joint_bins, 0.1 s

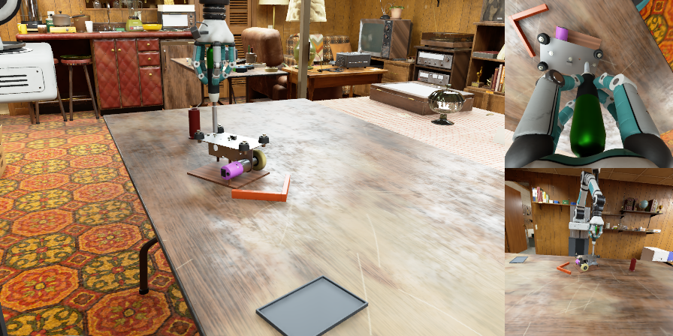R joints -18 28 105 0 50 -62, 550 159 257, -4 -1 -100, 18 98 -2, 22, tips 0 -27 147, 22 -5 147, 11 12 146, -6 12 145, -15 5 142. Torso joints 755. Base. Camera 171 -961 437, 38 86 -35, 92 -40 0

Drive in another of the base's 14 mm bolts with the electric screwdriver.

128 129 128 128 127 128 12 128 129 128 128 128 128 128 128 128 128 128 128 128 128 128 128 128 128 128
